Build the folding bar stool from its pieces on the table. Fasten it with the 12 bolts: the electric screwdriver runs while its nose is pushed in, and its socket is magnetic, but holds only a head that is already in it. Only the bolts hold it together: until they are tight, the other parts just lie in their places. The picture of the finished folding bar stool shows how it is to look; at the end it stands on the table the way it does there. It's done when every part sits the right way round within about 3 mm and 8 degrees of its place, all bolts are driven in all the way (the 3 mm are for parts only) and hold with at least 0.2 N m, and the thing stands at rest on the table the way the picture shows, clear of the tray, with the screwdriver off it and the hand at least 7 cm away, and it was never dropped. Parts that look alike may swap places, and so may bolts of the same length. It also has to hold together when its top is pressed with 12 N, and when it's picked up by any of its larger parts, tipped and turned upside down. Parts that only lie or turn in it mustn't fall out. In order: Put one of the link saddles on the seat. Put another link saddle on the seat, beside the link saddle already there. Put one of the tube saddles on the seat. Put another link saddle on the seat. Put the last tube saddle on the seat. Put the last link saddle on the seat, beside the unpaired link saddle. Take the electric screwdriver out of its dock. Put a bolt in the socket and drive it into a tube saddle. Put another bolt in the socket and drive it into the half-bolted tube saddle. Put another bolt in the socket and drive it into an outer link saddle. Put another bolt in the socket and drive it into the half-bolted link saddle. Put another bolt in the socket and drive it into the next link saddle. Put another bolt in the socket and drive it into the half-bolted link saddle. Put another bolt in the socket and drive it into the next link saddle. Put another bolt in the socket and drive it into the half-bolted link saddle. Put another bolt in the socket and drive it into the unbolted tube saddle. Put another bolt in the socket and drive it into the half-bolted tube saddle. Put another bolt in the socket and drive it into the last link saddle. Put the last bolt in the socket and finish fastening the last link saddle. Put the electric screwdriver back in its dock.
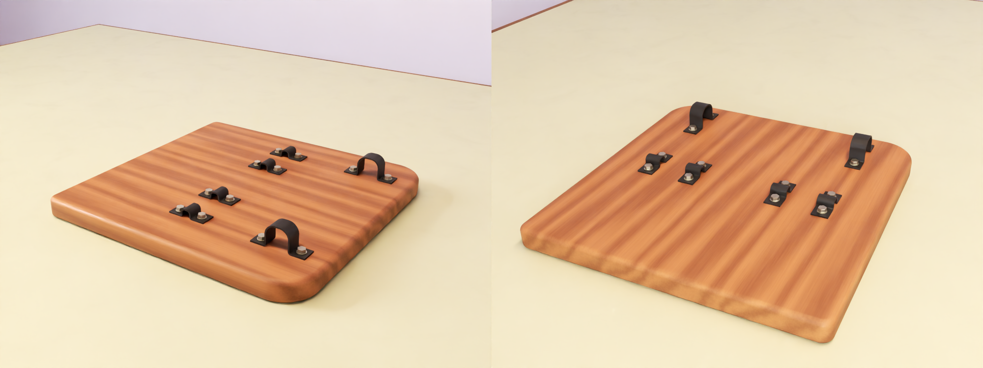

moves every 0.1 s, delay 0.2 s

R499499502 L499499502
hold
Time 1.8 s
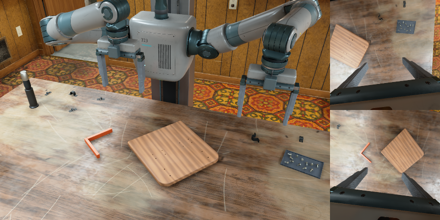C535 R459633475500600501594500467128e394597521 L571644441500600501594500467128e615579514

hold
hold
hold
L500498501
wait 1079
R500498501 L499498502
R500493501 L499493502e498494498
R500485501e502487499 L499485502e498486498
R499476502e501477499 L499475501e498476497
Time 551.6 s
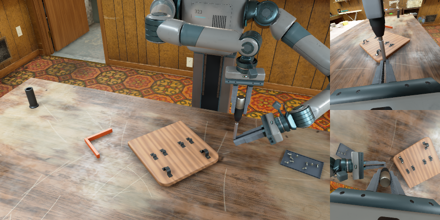C535 R563663479500600500401500515032e489595522 L564700479414551508508499600007e685653530

R498494501
R496485502
R487480505
R471480510
R455488515 L500499502
R443497520 L502498501
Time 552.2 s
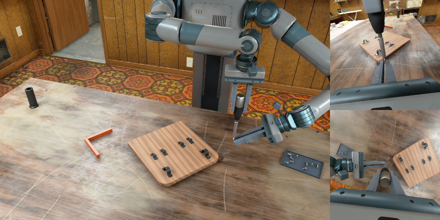C535 R563662479500600500401499515032e488594522 L564700479414551508508499600007e685653530

R438505523 L505498501
R436510523 L509498500
R438513523 L512499500500502499500
R442515521 L515499500500505498500
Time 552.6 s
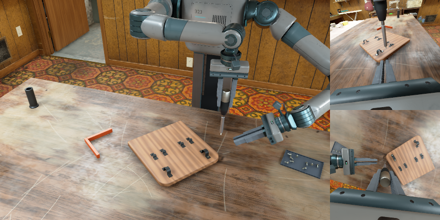C535 R548659484500600499401500515032e473592524 L564700479414551508508499600007e685653530

R449517519 L518499499499512496500
R459519515 L520499498498521492500
R471519511 L521499496497530490500
R481516507 L522500495496537487500
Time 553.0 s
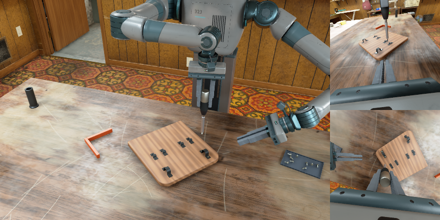C535 R530663490500600499401500515032e455595530 L568700479416552511513499599007e686652530

R489512504 L523500494494541486500
L524500493492543486500
L524500493491543487500
L524500493490543488500
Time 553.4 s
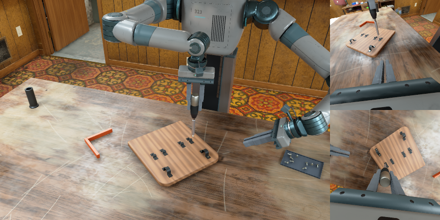C535 R523669493500600500401500515032e448599532 L575700477429562535544500590007e676652519

L523500493488543488500
L523501492487543490500e460482465
L522501492486543491500e468472468
L522502491485543493500e475467471
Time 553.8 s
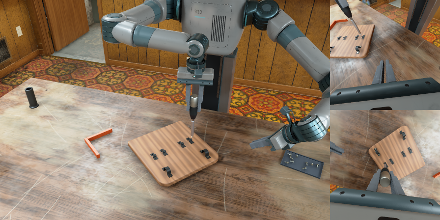C535 R522670493499600500401499515032e447599533 L582701474457573553578501562007e663649507

L521502491485543494500e482463476
L522502492484543496500
L521502493484543498500
L521502493484542500500e501484495
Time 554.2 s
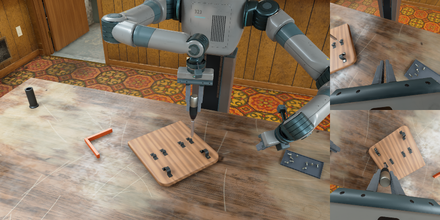C535 R522670493499600500401499515032e447599533 L589702471488583554598500522007e655641498

L520502494485542502500
L520502494485542504500
L519502495486542506500
L519503495486542507500
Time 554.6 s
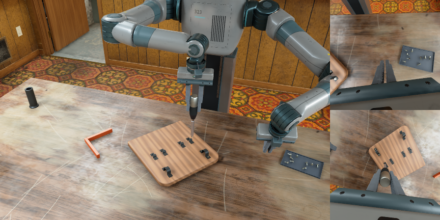C535 R522670493500600500401499515032e447599533 L595703469509591540597500478007e655635496

L519504496487542508500
L518505497488543510500
L517505498490543511500
L516505499491543512500
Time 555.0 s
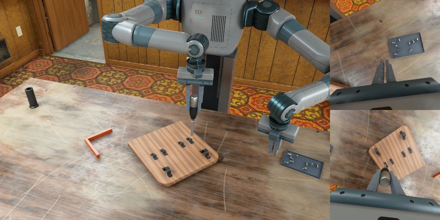C535 R522670493500600500401500515032e447599533 L601704467516597520579500438007e662632499

L515505500492542513500
L514506501494542514500
L512506502495542515500
L510507502497542515500
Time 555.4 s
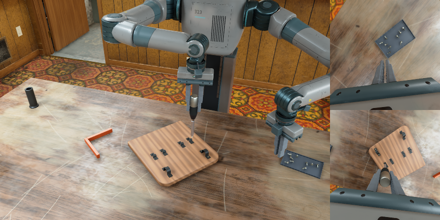C535 R522670493500600500401500515032e447599533 L606706466509599505544500410007e673631506

L508508503498542516500
L507508504500542516500
L506507504502542516500
L506506504503542515500
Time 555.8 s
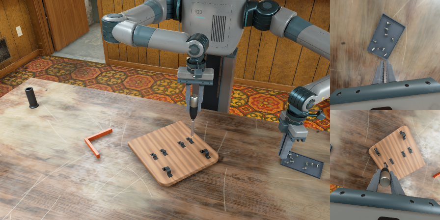C535 R522670493500600500401500515032e447599533 L609709466496600501507501400007e683629514

L506505504504540514500
L505503503505535512500
L504502502504527509500
L502501501503517506500
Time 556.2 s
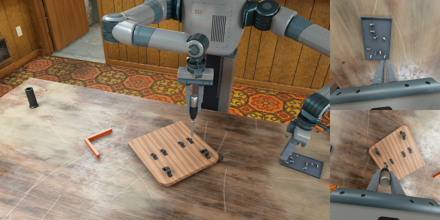C535 R522670493499600500401499515032e447599533 L612711467480598510459501409007e686628518

L502500501501509503500
hold
hold
L500499501
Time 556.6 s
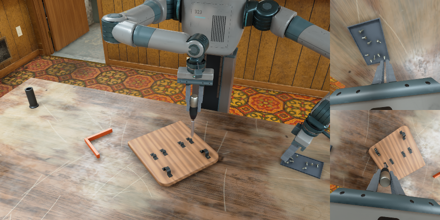C535 R522670493499600500401499515032e447599533 L613712467476595519439500421007e685630517

hold
hold
hold
hold
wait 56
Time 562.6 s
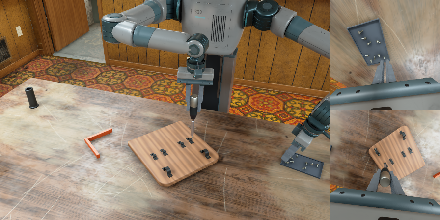C535 R522670493499600500401499515032e447599533 L613712467476595519438500422007e685630517

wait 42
R499500501
R500505501
R500510501
R500513501
R500513500
R500510500
R500507500
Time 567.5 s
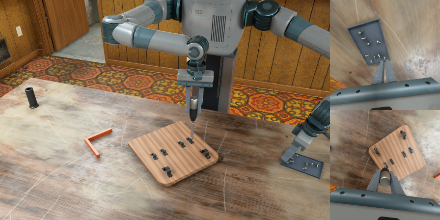C535 R522673493499600500401499515032e448601532 L613712467476595519438500422007e685630517

R500504501
R500502501
R500501501
hold
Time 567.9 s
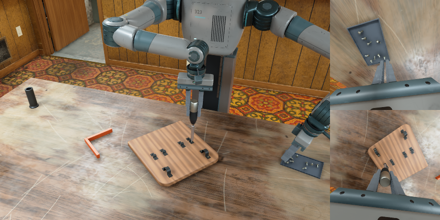C535 R523676492499600500401499515032e448603532 L613712467476595519438500422007e685630517

R499500502
R499500502
hold
hold
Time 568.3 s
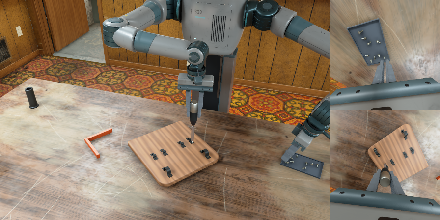C535 R523676492499600500401499515032e448603532 L613712467476595519438500422007e685630517

hold
R499501501
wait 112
R499499502 L499501501
R499497502 L499504502
L500507502
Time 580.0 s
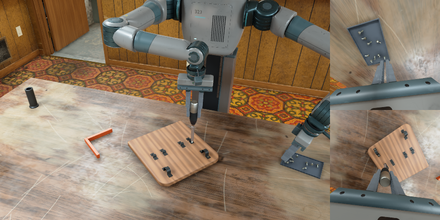C535 R523677492500600500401500515032e448603532 L613712467476595519438500422007e685630517

R498497502 L500508502
L500508501
L500506501
R499498502 L499504501
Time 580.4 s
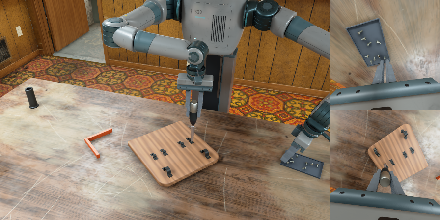C535 R522676492499600500401499515032e448603532 L613714467476595519438500422007e685631517

R499499502
hold
R499500502
hold
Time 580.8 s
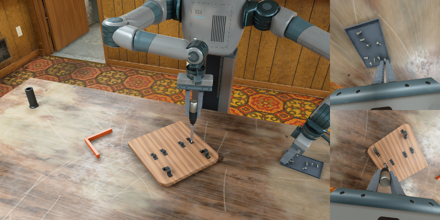C535 R522676493499600500401499515032e447603532 L613716467476595519438500422007e685631517

R499500501
R500500501
hold
hold
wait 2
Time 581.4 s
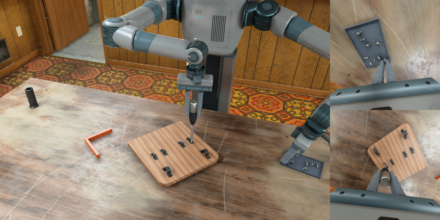C535 R522676493499600500401499515032e447603532 L613716467476595519438500422007e684631517

R499500501
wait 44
R500499501
R500497501 L500499501500500500493
hold
hold
hold
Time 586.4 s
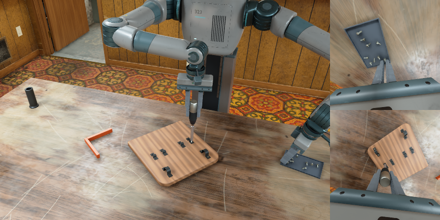C535 R522676493499600500401499515032e447603532 L613716467476595519438500422003e684631517

hold
hold
R500499501
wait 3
R499500502
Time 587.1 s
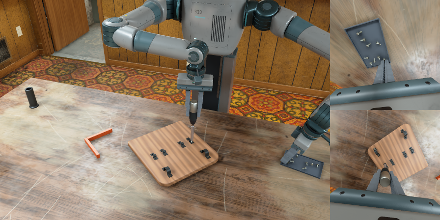C535 R522676493499600500401499515032e447603532 L613716467476595519438500422003e685631517

hold
R499500501
hold
hold
hold
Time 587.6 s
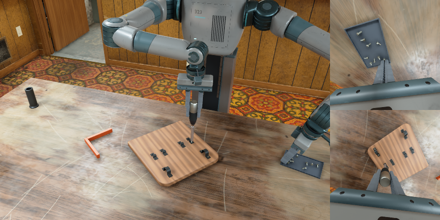C535 R522677493500600500401500515032e447603532 L613716467476595519438500422003e685631517

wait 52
R500499501
R500500501
R500501501
hold
R499500501
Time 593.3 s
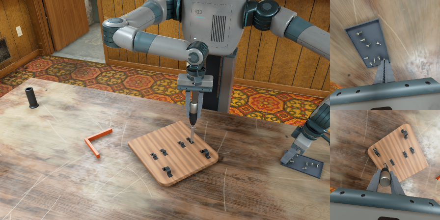C535 R522677492499600500401499515032e448604532 L613716467476595519438500422003e685631517

R499500501
hold
R500500502
R500500502
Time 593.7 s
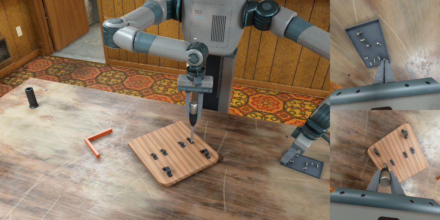C535 R522678492499600500401499515032e448604532 L613716467476595519438500422003e685631517

R500500502
R499500501
hold
hold
hold
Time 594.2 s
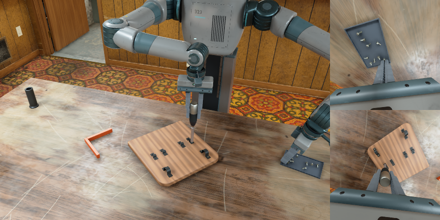C535 R523678492499600500401499515032e448604532 L613716467476595519438500422003e685631517

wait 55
R500501501 L499497502
R500502501 L499494502
R500503501 L499490502
R499505501 L500487501
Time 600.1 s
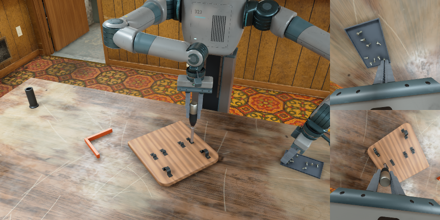C535 R522678492500600500401500515032e448604532 L613716467476595519438500422003e684631517

R499505501 L500484500499497499500
R499505501 L500482499499493498500
L497480498497485495500
R499505501 L493478498496476492500
